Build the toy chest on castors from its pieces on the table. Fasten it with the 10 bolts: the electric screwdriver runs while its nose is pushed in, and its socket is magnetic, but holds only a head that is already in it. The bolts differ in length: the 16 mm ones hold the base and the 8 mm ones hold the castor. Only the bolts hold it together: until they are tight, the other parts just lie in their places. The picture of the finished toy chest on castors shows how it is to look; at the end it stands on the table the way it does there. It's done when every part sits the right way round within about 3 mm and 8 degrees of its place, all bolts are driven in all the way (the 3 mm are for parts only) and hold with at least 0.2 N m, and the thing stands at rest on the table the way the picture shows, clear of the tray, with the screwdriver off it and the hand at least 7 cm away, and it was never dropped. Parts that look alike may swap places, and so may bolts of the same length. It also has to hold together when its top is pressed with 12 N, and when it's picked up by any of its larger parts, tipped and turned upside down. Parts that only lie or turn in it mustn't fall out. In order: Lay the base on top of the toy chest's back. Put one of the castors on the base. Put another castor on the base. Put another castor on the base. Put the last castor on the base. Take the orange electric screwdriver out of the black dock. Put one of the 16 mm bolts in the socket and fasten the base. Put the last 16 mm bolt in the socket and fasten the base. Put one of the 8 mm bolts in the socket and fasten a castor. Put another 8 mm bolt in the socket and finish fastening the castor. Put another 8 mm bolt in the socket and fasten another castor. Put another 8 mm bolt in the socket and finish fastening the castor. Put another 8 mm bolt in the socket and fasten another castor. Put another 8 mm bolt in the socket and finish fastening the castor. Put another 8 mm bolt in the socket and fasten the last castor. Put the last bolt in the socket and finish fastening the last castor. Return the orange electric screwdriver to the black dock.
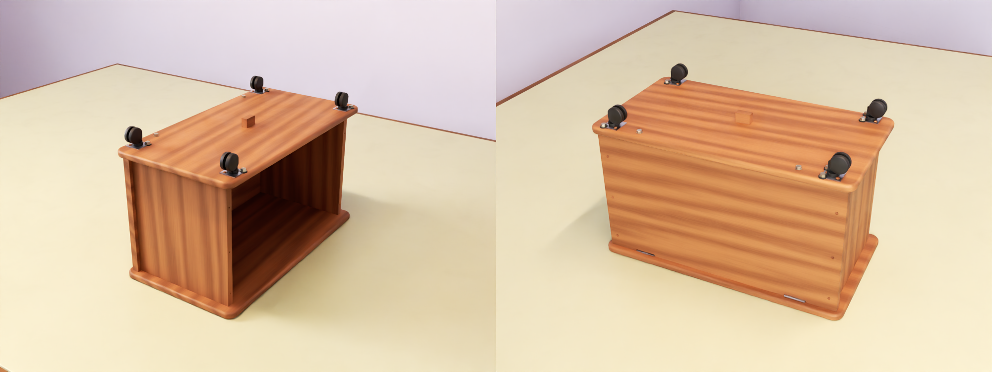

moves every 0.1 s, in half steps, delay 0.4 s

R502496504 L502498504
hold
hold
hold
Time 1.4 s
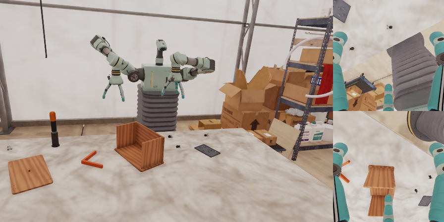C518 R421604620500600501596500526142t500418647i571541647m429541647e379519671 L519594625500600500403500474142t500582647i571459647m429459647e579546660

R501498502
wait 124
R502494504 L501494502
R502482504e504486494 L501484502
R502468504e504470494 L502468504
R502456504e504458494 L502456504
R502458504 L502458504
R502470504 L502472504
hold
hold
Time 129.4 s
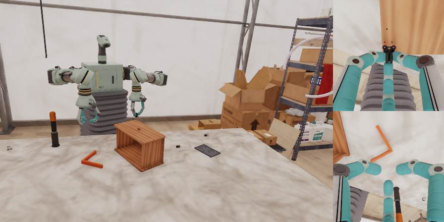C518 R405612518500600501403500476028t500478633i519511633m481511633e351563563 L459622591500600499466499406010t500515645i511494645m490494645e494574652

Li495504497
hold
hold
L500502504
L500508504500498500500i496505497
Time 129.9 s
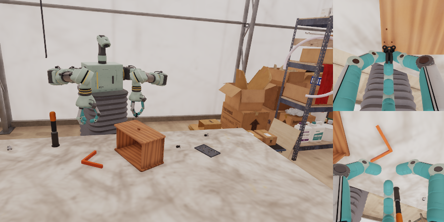C518 R405612518500600501403500476028t500478633i519511633m481511633e351563563 L459622591500600500466500406010t500515645i510494645m490494644e494574652

L500516506
L500524506500496500500
L500526506m502501500
L500526506
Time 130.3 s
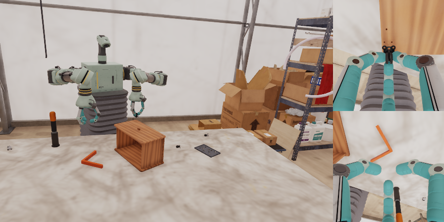C518 R405612518500600501403500476028t500478633i519511633m481511633e351563563 L459622591500600500466500406010t500515645i510494644m490494644e494574652

L500520504500498500500
L500514504m502501499
L500510504
hold
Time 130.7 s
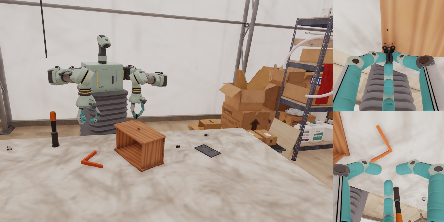C518 R405612518500600501403500476028t500478633i519511633m481511633e351563563 L459625592500600500468500405010t500515645i510494644m490494645e494576652

L499504503
L499502503
L499502503
hold
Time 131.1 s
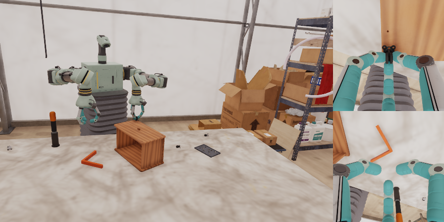C518 R405612518500600501403500476028t500478633i519511633m481511633e351563563 L459628592500600500468500405010t500515645i510494644m490494645e494578652

hold
L502500504
hold
hold
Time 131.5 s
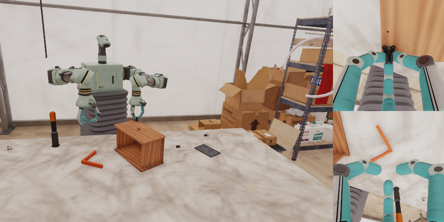C518 R405612518500600501403500476028t500478633i519511633m481511633e351563563 L459629592500600500468500405010t500515645i510494644m490494645e494579652

hold
L499498503
hold
hold
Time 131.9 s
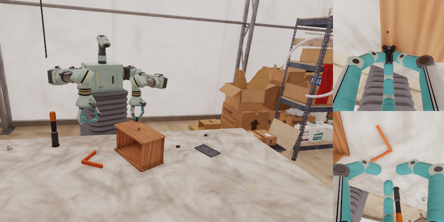C518 R405612518500600501403500476028t500478633i519511633m481511633e351563563 L459629592500600500468500405010t500515645i510494644m490494645e494579652

Li496505497e500444500
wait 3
Lm501500499
Lt500497498i497504498
Lt500499500i499501500m501500500
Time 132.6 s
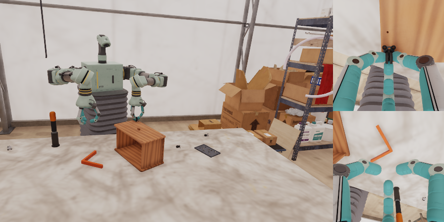C518 R406612518500600501403500476028t500478633i519511633m481511633e351562563 L459629592500600500468500405010t500515645i510494644m490494645e494574653

Lt500501500i501500500m499500500
Lt500503500i502499500m498499500
Li502499500m497499500
Li502499500
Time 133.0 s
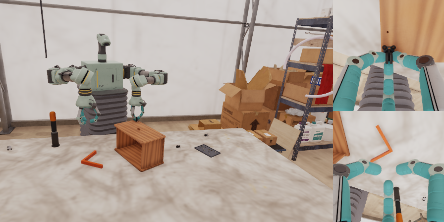C518 R405612518500600501403500476028t500478633i519511633m481511633e351562563 L459629592500600500468500405010t500515645i510494644m490494645e494572653

Lt500502500i503499500m497498500
L502492504i503498501m496497501
L500482504t500503501i504498501m496497501
L500468504i504498501m496497501
L499458503t500502501i503498501m497498501
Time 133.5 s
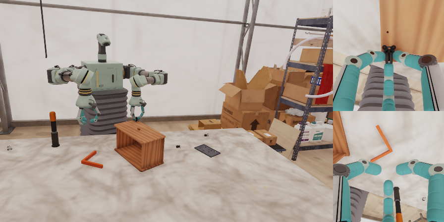C518 R405612518500600501403500476028t500478633i519511633m481511633e351562563 L459630592500600500468500405016t500518645i513492645m487493645e494572653

L499456503i502499501
L499462503
L499474503
Lt500501500
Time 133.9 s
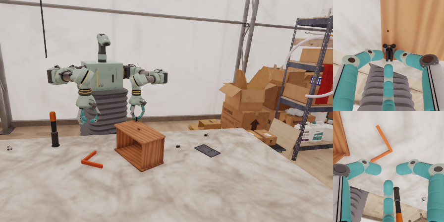C518 R405612518500600501403500476028t500478633i519511633m481511633e351562563 L459627592500600500468500405024t500521646i517490646m483490646e494570653

hold
hold
hold
hold
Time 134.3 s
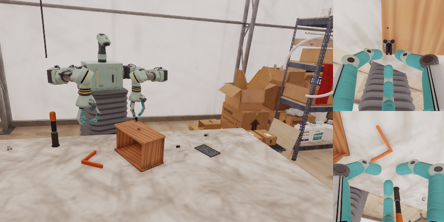C518 R405612518500600501403500476028t500478633i519511633m481511633e351562563 L459622592500600500468500405027t500521646i518489646m482489646e494567653

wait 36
Rt500499501i501500501m499501501
Rt500489508i510506508m490506508
Rt500473515i528516516m472516516
Rt500450513i539523514m461523514
Rt500451505i542524505m458524505
Rt500467499
hold
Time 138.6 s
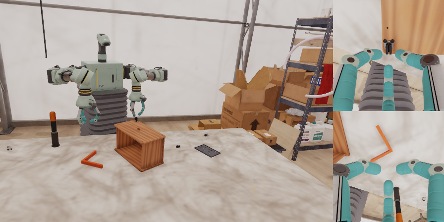C518 R405612518500600501403500476033t500476635i521512635m479512635e351562563 L459622592500600500468500405027t500522646i518489646m482489646e494566653

Rt500496499
hold
hold
hold
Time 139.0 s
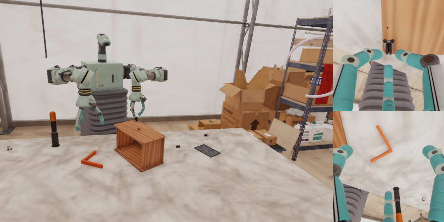C518 R405612518500600501403500476138t500422647i566538648m434538648e351562563 L459622592500600500468500405027t500522646i518489646m482489646e494566653

hold
hold
hold
R498498505500502500500t500504500i497498500m503498500
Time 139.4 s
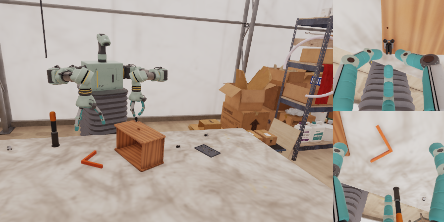C518 R405612518500600501403500476142t500418646i571541646m429541647e351562563 L459622592500600500468500405027t500522646i518489646m482489646e494566653

R488500507500508500500t500509503i489494504m511494504
R472504512500518500500t500520505i475486506m525486506
R447512518500536500500t500531504i460477503m540477503
R424520525500552500500t500532501i459476498m541476498
R398528532500572500500t500526498i466481493m534481493
R379534537500586500500t500519495i477487490m523487490
R365538541500594500500t500503497i497499497m503499497
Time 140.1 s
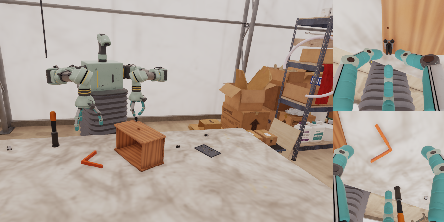C518 R404613519500600501402500481114t500432650i555532651m445532651e349562563 L459622592500600500468500405027t500522646i518489646m482489646e494566653

R357538542500598500500t500495498i514508501m486508501
R357538542501600502500t500479499i533519503m467519503
R358538544501602502500t500499500i511506502m488506502
R360538543501602502500t500501500i508504500m492504500
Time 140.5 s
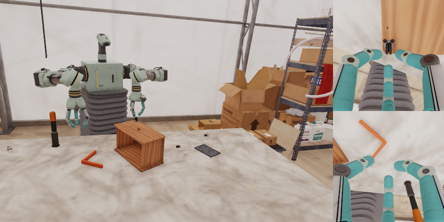C518 R389617523500600501401500516030t500465648i515509644m485509644e333567562 L459622592500600500468500405027t500522646i518489646m482489646e494566653

R359538542501602502500t500500499i504502499m496502499
R359536542500600500500t500492499i510506499m491506499
R356536540500600500500t500499500i503502500m497502500
R357536542500600500500t500501500i501501500m499501500
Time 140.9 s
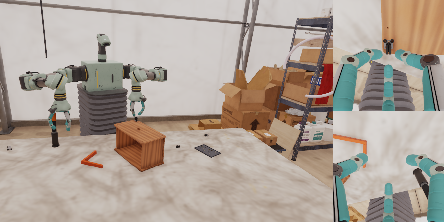C518 R367624528500600500422500563070t500454647i536521647m464521648e311573566 L458622592500600500468500405027t500522646i518489646m482489646e494566653

R358536544501600502500t500504500i496498500m504498500
R360534543501600502500t500501500i499499500m501499500
R362534543501600502500t500509499i489494498m511494498
R363536540500600500500t500521496i476486493m524486493
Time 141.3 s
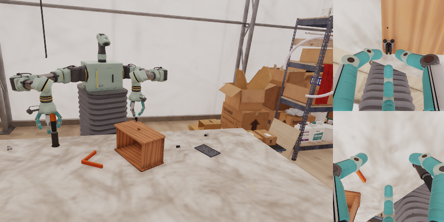C518 R346630534500600500464500593079t500452647i541524647m459524647e292578574 L459622592500600500468500405027t500522646i518489646m482489646e494566653

R361538541500602500500t500525493i470483489m530483489
R360540539500602500500t500531487i465480481m535479481
R358540538500602500500t500525489i473484484m527484484
R356538540500600500500t500515496i487492495m513492495
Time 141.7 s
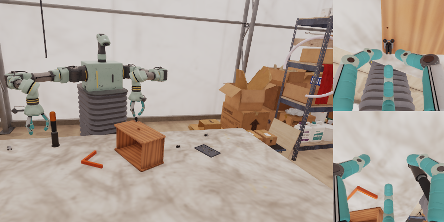C518 R325636540500600501516499599065t500459646i535520646m465520646e275578587 L459622592500600500468500405027t500522646i518489646m482489646e494566653

R359538542498598501500t500485511i516511514m484512514
R370536541499592503500m484512512
R385532537499582503500t500489506i514510509m486510509
R410524529500566500500
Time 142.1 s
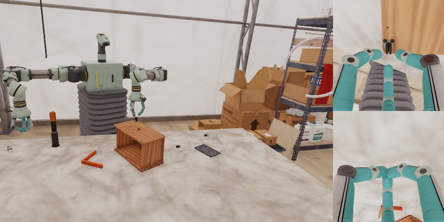C518 R303642545500600501563499577000t500490636i505501634m495501634e264572600 L459622592500600500468500405027t500522646i518489646m482489646e494566653

R435516521500548500500
R462508512500528500500t500500499
Rt500498500
hold
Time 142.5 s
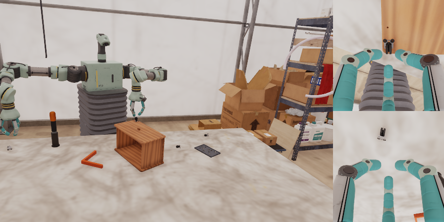C518 R284648550500600501592500540030t500477646i520511646m480512646e258567611 L459622592500600500468500405027t500522646i518489646m482489646e494566653

R497498503
hold
hold
hold
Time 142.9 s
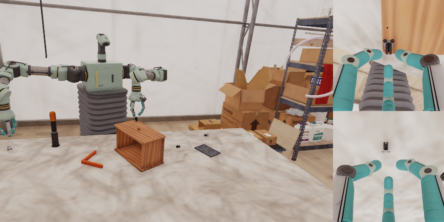C518 R278650552500600501597500524031t500477646i520512646m480512647e256566614 L459622592500600500468500405027t500522646i518489646m482489646e494566653

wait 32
R500500504500494500500
R498506505500484500500t500501500i499499500m501499500
R495514509500468500500
R491522510500450500500i500499500e501510497
R488532512500432500500t500501500i499500500
R485540511500418500500m501500500
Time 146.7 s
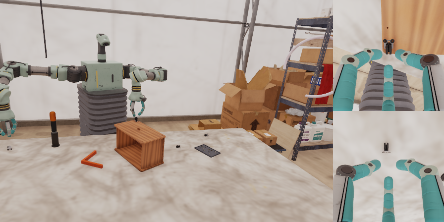C518 R277650552500600501597500525032t500476647i521512646m480512647e256566614 L459622592500600500468500405027t500522646i518489646m482489646e494566653

R483546511500408500500t500504499i495498498m505497498
R483548511500404500500t500507497i491495496m510495496
R486546512497408499500t500511496i487492494m514492494
R486540514497418499500t500498501i502501502m497502502
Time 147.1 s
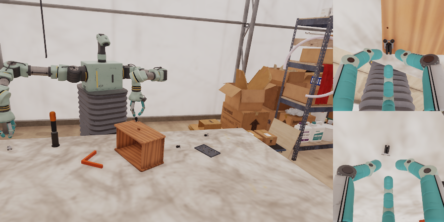C518 R276654553500600501590500544030t500477647i520511646m480511647e256567614 L459622592500600500468500405027t500522646i518489646m482489646e494567653

R490530513498436501500m493504503
R491520510500452500500
R496512506500470500500
Ri502501500
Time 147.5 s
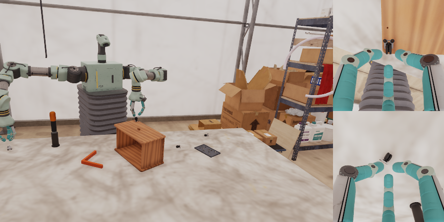C518 R274661554500600501559499581013t500484644i512507643m489507643e257567613 L459622592500600500468500405027t500522646i518489646m482489646e494567653

hold
hold
hold
hold
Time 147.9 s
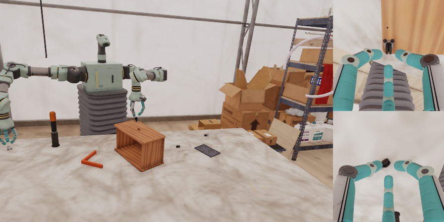C518 R272665555500600501533499595025t500479646i517510647m482510646e257568612 L459622592500600500468500405027t500522646i518489646m482489646e494567653

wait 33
R499498503
R501504502
R501514502
R502524504498498501500
R502530504
R502530504
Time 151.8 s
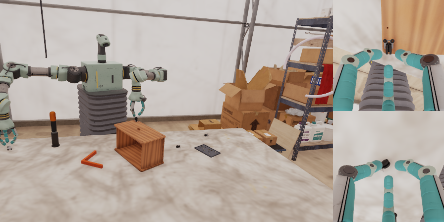C518 R272666555500600501530499595026t500479647i518511646m482511646e257568612 L459622592500600500468500405027t500522646i518489646m482489646e494567653

R501524502
R501518502
R501512502
hold
